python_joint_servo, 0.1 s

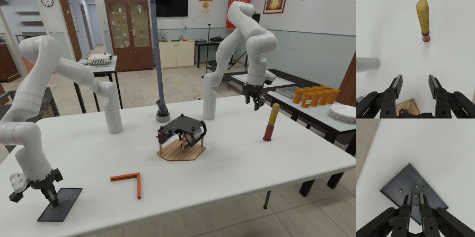R joints -28 51 -11 80 12 50 -45, 582 -535 802, 0 0 -100, -84 -54 0, 13. L joints -12 25 -23 87 22 89 67, 439 383 1032, -27 26 -93, 96 18 -22, 55. Camera 1146 -181 1410, -85 22 -49, 25 97 -1
right.servo_j([-0.483, 0.888, -0.197, 1.405, 0.204, 0.868, -0.780])
right.gripper.move(0.013)
left.servo_j([-0.209, 0.445, -0.400, 1.517, 0.378, 1.545, 1.165])
left.gripper.move(0.055)

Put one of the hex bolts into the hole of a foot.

left.servo_j([-0.229, 0.456, -0.338, 1.503, 0.409, 1.553, 1.079])
